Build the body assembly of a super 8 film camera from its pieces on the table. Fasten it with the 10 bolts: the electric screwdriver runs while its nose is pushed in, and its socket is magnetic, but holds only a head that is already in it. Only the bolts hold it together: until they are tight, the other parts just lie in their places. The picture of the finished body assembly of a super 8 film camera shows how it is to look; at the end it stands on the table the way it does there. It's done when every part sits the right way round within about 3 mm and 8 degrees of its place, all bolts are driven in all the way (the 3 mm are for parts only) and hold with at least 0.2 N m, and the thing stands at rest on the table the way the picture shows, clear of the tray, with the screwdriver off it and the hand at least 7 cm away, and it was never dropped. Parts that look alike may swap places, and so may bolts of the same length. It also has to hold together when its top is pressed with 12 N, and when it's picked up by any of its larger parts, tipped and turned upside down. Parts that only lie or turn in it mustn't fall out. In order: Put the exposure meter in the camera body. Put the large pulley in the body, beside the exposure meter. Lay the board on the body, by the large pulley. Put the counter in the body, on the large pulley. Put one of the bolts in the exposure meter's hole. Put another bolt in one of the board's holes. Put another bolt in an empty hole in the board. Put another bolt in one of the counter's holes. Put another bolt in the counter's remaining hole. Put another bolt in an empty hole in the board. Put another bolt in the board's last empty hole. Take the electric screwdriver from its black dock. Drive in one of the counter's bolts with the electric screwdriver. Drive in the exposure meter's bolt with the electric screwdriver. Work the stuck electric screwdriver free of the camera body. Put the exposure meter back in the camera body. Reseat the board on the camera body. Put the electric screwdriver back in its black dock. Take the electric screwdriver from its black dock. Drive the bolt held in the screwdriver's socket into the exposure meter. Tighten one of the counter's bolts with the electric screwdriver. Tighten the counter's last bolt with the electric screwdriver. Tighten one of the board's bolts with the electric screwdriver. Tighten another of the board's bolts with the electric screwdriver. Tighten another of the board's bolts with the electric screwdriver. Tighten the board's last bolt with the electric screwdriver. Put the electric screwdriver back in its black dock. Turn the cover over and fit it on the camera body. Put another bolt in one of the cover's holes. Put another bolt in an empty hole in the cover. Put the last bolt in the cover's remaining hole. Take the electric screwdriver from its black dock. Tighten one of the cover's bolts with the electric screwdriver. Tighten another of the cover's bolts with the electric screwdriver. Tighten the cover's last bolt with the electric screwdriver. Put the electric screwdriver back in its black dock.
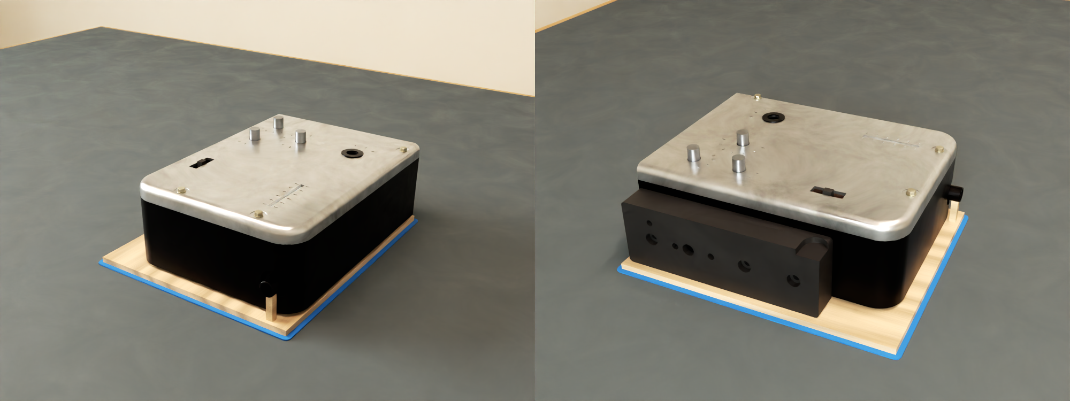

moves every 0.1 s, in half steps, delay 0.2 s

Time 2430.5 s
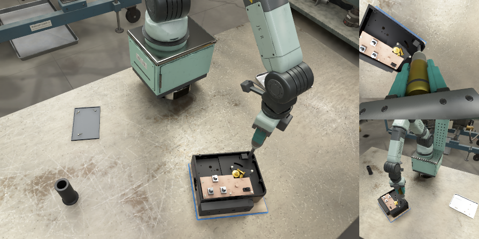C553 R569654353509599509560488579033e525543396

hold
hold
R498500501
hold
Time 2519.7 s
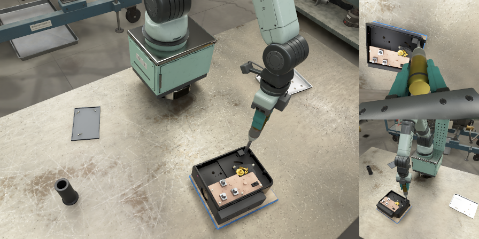C553 R569650361507600494564500577034e526535409

R491500494
R495498489
R496498486494502501500
R498496485495502503500
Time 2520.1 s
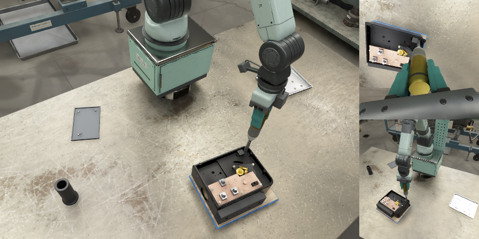C553 R568649362509599492564500577033e525534411

R499496487495500503500
R497498488495500503500
hold
R493498493
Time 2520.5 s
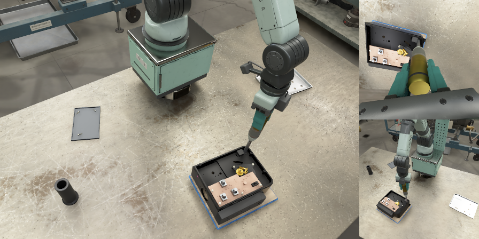C553 R569649361508600495564499577033e526535409

R491498496485502498500
R487498498485500498500
R487500498486500497500
R488500496486500497500
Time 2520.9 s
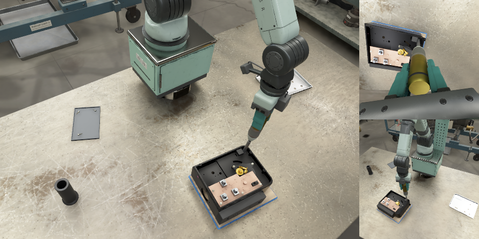C553 R568649361509599494564499577034e526535409

hold
R494500490491502501500
R496498486492502503500
R498498485496500505500
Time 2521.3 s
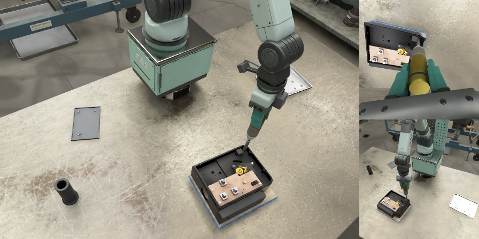C553 R568649362510599493564499577034e524534410

R498498485496500505500
R496498486
hold
R492496491488502500500
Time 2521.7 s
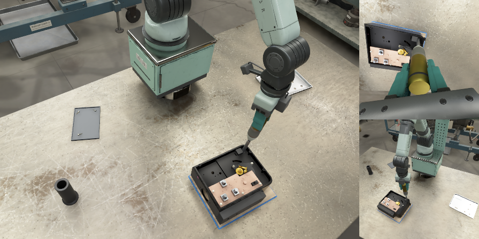C553 R569649361508600496564498577034e526535408

R488498496487502498500
R489496497489500497500
R491500496490500499500
hold
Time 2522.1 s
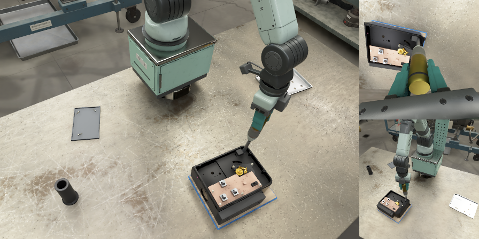C553 R568649361509599494564498577034e525535409

R493498493
hold
hold
hold
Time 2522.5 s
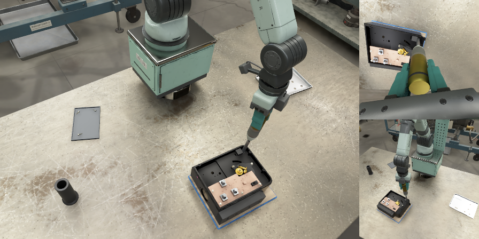C553 R568649361509599495564498577034e525534409

hold
hold
hold
hold
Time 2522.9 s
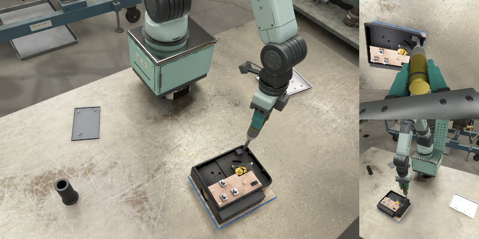C553 R568649361509599494564498577034e525534409

hold
R493500493
R490500495488500496500
R488500496
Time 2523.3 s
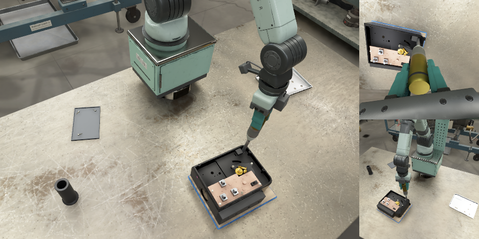C553 R568649361509599495564499577034e525534409

R490498495
hold
R495498489493502500500
R499498487495502503500
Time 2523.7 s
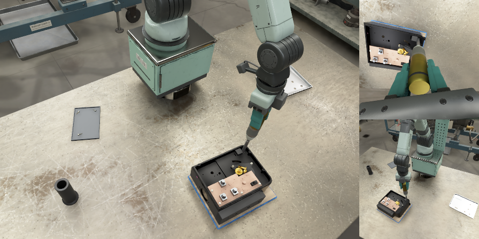C553 R567649361510599493564498577034e524534410

R500498486495500503500
R499498487495500503500
hold
R493498493490502499500
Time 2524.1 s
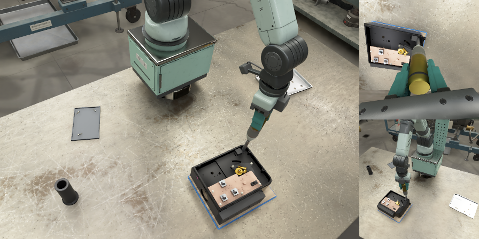C553 R568649360508600496564498577033e525535409

R490498495489500497500
R488498496488500496500
R486500497488502496500
R486500497488502496500
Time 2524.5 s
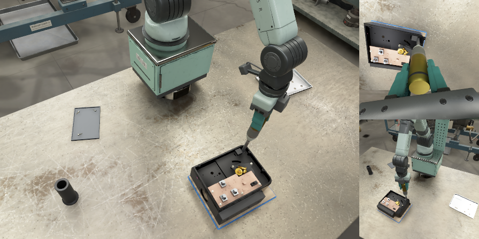C553 R568649360510599495564498577034e524534409

hold
R493500493
R495498489496500500500
R499498487497500502500
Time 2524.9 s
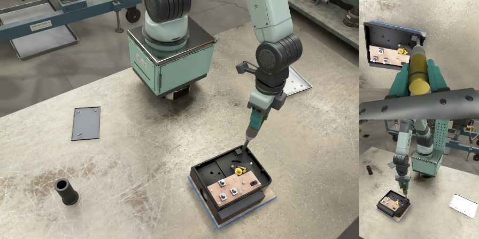C553 R567649361511599494564498577034e523534410

R502498487495502503500
R500498488
R498498489493500500500
R495496492
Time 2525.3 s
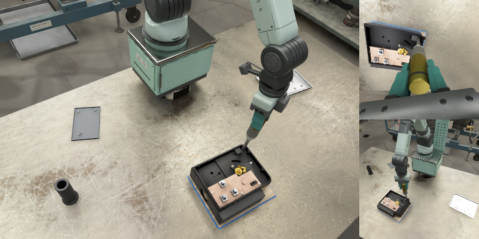C553 R568649360508600497564497577034e524535408

R491498494489502497500
R490498495490502495500
hold
hold
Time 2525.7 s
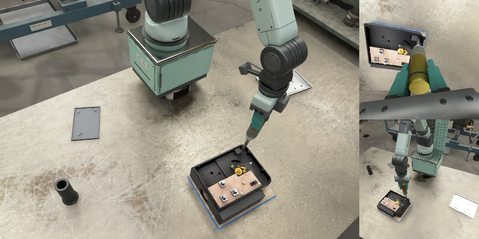C553 R567649360509600496564497577034e524535408

hold
hold
hold
hold
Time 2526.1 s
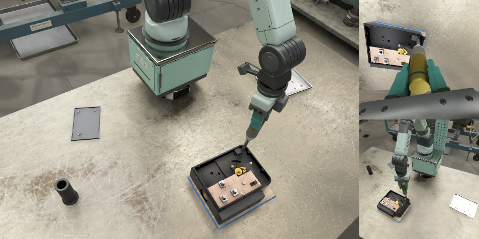C553 R567649360510599496564497577034e524534408

hold
hold
hold
hold
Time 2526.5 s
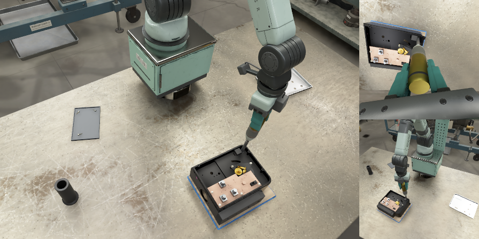C553 R567649360510599496564497577033e524534408

hold
R496498493491500501500
R502498496490500504500
R508498497488502507500
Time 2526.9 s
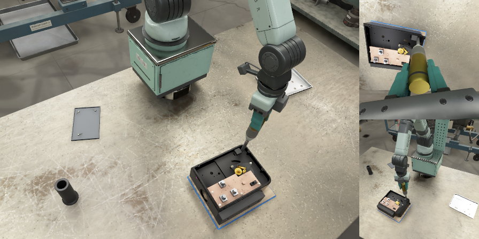C553 R567649360510599496564497577034e524534408

R512496497487502510500
R511496495488500507500
R505494492490500504500
hold
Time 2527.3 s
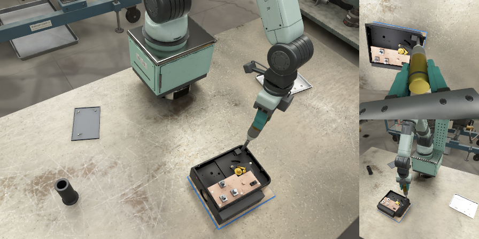C553 R570649361503600494564502576034e528535410

hold
R500496493
hold
hold
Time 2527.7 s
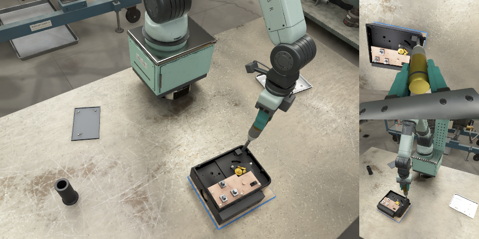C553 R570649361503600495565502576034e528536409

hold
R499498494488500500514
R499498494488500500508
hold
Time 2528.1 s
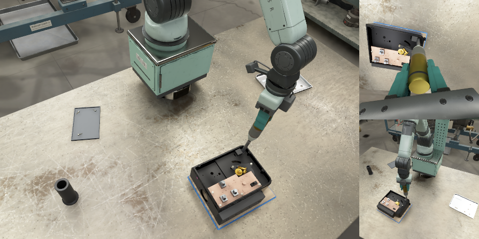C553 R570649361503600495565502576034e529536409

hold
hold
hold
hold
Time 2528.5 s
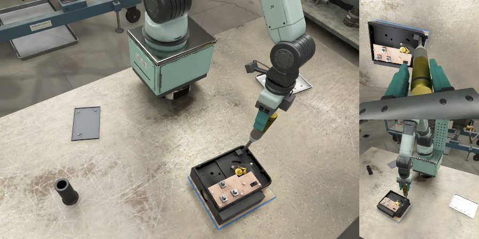C553 R570649360503599490565506576042e529535411

hold
hold
hold
hold
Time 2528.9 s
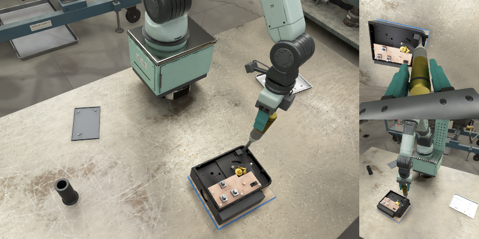C553 R570649360503599490565506576042e529535411

hold
hold
hold
hold
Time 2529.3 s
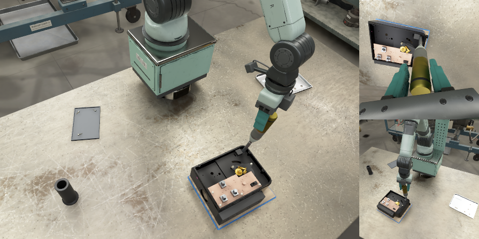C553 R570649360503599490565506576042e529535411

hold
hold
hold
hold
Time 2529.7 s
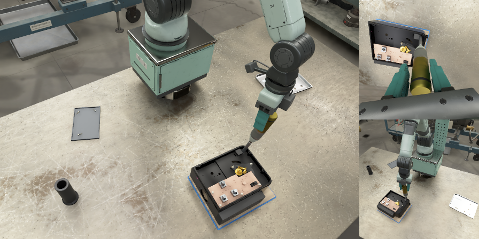C553 R570649360503599490565506576042e529535411

hold
hold
hold
hold
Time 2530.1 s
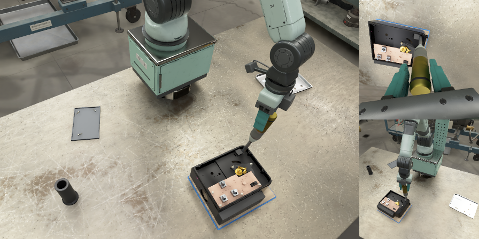C553 R570649360503599490565506576042e529535411

hold
hold
hold
hold
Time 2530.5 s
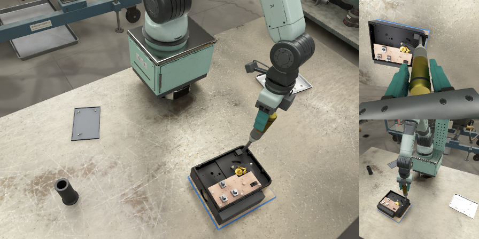C553 R570649360503599490565506576042e529535411

hold
hold
hold
hold
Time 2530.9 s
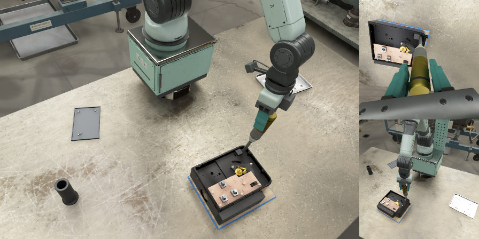C553 R570649360503599490565506576042e529535411

hold
hold
hold
hold
